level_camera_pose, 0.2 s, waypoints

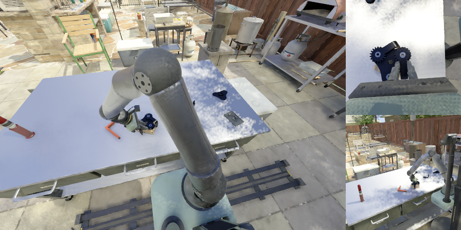R -166 572 368, 49 85 20, 38 0 -93, 20. Base. Head -13 52. Camera 651, 0 78 62, 100 0 0
R459643342549585520538500407020 B500500500 E500500

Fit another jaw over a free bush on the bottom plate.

R459643342549585520538500407010
